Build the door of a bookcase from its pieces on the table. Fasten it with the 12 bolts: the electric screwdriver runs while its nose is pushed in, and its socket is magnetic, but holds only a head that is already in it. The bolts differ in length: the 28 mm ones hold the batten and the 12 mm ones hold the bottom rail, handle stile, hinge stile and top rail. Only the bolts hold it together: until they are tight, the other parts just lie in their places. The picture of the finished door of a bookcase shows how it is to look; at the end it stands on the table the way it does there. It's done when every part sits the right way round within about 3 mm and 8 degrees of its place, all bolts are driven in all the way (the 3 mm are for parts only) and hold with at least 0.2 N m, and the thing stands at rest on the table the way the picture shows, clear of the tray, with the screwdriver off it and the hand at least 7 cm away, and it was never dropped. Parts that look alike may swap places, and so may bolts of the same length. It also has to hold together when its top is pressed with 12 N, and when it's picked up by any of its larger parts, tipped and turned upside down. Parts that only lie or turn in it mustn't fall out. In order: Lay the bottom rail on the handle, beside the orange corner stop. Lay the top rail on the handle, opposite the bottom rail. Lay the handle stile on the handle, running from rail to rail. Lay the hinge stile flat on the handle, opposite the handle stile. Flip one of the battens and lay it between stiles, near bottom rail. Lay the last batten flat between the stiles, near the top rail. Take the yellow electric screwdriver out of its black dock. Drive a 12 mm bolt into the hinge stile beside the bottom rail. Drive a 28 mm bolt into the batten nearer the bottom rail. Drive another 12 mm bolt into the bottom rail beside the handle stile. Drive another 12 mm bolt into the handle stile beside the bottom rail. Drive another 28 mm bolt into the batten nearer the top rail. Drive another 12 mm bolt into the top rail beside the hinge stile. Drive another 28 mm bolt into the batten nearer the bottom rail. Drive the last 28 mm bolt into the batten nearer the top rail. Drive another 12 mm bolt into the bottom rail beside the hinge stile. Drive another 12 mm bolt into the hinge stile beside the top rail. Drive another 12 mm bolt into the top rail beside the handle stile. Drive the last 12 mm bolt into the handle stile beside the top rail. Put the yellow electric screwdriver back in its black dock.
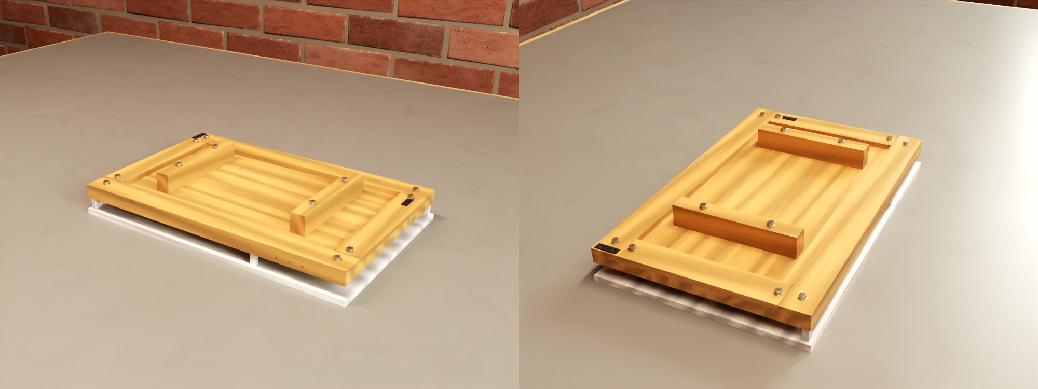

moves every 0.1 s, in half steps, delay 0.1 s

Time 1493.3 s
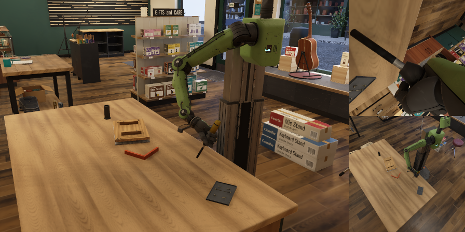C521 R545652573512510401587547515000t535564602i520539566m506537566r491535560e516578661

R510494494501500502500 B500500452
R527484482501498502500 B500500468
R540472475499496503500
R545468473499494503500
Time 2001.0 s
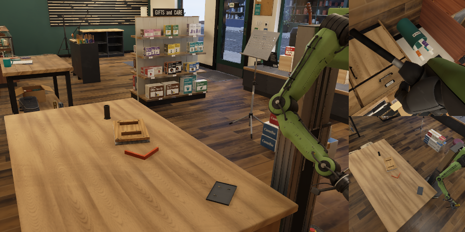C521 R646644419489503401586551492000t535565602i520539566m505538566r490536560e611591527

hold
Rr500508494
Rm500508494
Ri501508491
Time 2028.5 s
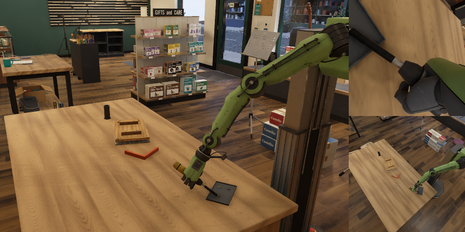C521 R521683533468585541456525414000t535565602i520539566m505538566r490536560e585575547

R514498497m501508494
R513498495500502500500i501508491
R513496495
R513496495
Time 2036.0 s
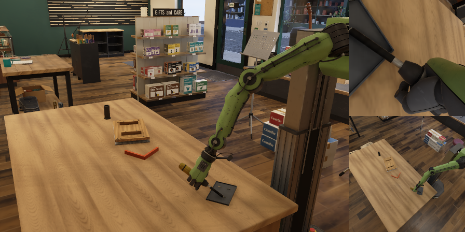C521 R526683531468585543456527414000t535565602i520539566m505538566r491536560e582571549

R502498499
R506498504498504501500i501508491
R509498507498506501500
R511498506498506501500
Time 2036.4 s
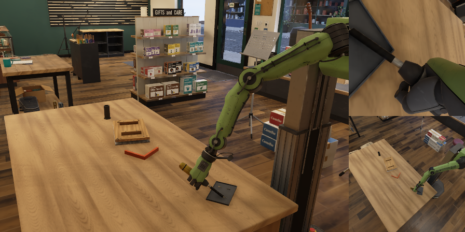C521 R527683532469585543454526415000t535565602i520539566m506538566r490536559e582571549

R510498503498506501500r499508494
R510500498
R511498495i501508492
R511498495
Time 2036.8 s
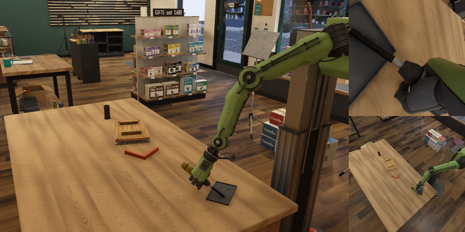C521 R529683532470585544451526417000t535565602i520539566m506538566r490536559e582570550

R509498496
R509498496
R510498494
hold
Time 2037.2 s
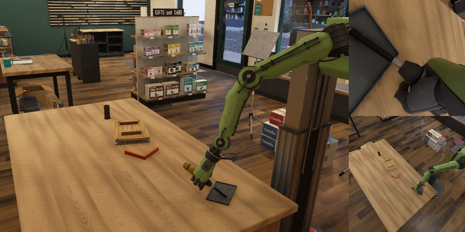C521 R531683532471585544451526417000t535565602i520539566m506538566r490536559e581569550

R505498496500498500500
hold
hold
R504498498
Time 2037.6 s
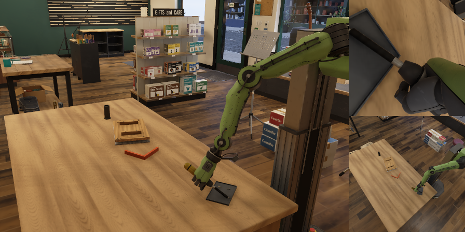C521 R532683531470585544452526416000t535565602i520539566m506538566r490536559e581569550

hold
R503496497
R503494497
hold
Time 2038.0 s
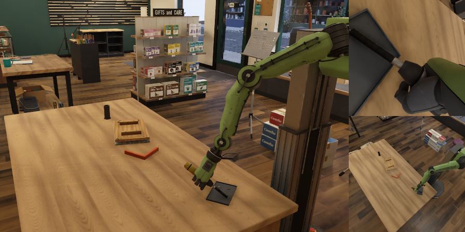C521 R532682531471585544452527417000t535565602i520539566m506538566r490536559e581568550

R503494497
Ri501508491
R503496497500500500500
R499494498r500508494
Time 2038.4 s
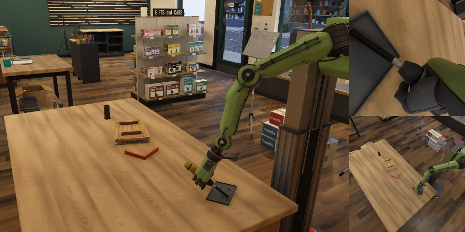C521 R532682531471585544452527417000t535565602i520539566m506538566r490536559e580568550

R496492500
R494486500
R494482502
R494478500499500498500
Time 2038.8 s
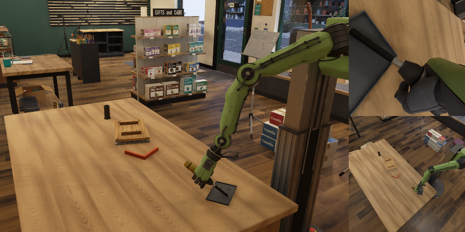C521 R531680531470585544452527417000t535565602i520539566m506538566r491536559e580566550

R496480500498498494500
R497486499
hold
hold
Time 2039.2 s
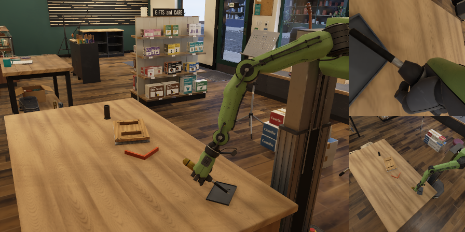C521 R531677531472586544453528416000t535565602i520539566m506538566r491536559e578562549

Rr499508495
hold
hold
R499498498
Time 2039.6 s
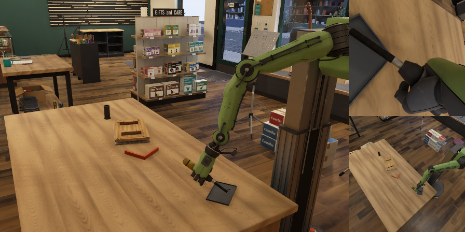C521 R531677532472585544453528416000t535565602i520539566m506538566r490536560e578562549

hold
hold
hold
Rr499508494
Ri500508491
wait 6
Ri501508491
hold
hold
hold
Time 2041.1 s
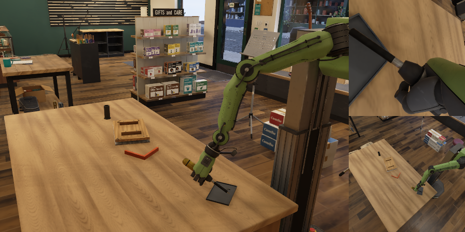C521 R531677532472585544453528416000t535565602i520539566m506538566r490536560e578562549

Rm499508494r499507493
hold
hold
hold
hold
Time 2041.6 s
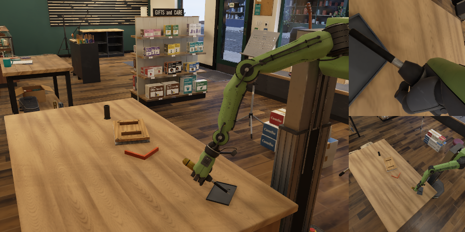C521 R531677532472585544453528416000t535565602i520539566m505538566r490536559e578562549

Rr500508494
Rm500508495
hold
Ri501508491
hold
Rm501508494
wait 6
Rm499508494
hold
Rr499508494
hold
Rm500508495
hold
hold
hold
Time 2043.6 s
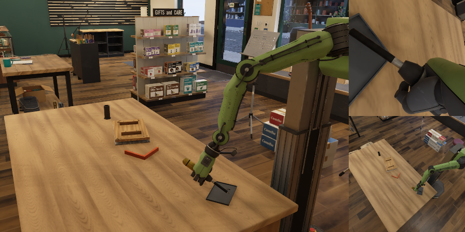C521 R531677532472585544453528416000t535565602i520539566m505538566r490536559e578562549

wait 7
Rm500508494
hold
hold
R501498497
R502496484499494498500
R503492466498486496500
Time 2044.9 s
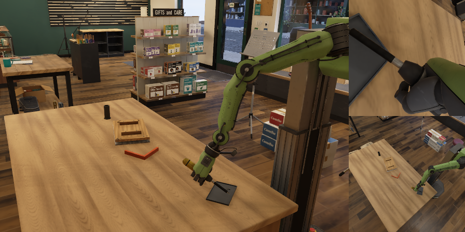C521 R531677532472586544453528416000t535565602i520539566m505538566r490536559e578562549

R504488446500478494500
R505486433499472492500
R510486425498468490500
R513484421498466490500r499508495
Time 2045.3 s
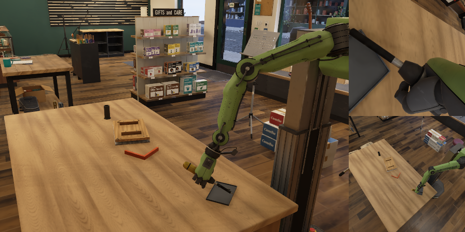C521 R531675522470587540467529410000t535565602i520539566m505538566r490536559e576560545

R517482421498466490500
R520482423496464491500
R523484424496464491500
R526484427496464491500
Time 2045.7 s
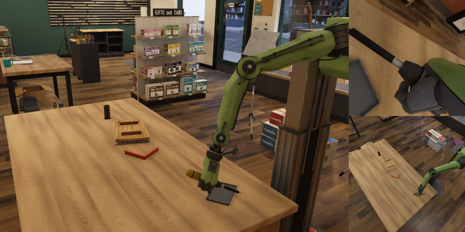C521 R534672506467589531492530405000t535565602i520539566m505538566r490536560e575557537

R529484428494464492500
R531486429494464492500
R535486432493464494500r499508494
R535484432493464494500
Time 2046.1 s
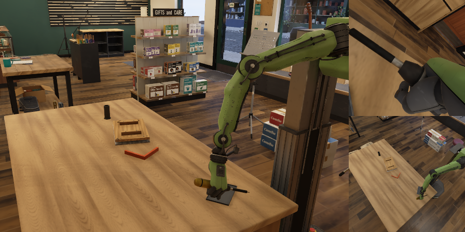C521 R540669490466592520519528406000t535565602i520539566m505538566r490536560e575556530

R537482433491464493500
R539482437491466493500
R540484440489466494500r500508494
R543484441487464495500
